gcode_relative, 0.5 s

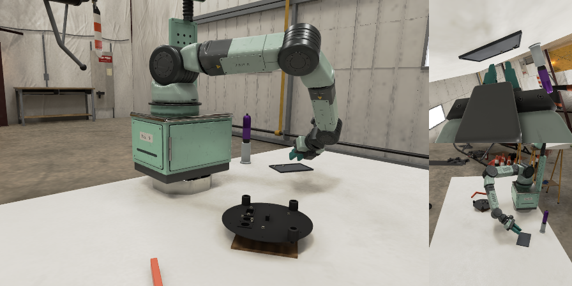R 137 430 823, -75 33 -57, -49 -86 15, 22. Camera 806 -572 1091, -74 65 -19, 66 75 2

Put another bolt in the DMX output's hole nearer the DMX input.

G91 G1 X-56.2 Y18.8 Z-18.6 A9.8 B2.3 C1.7 S22.1
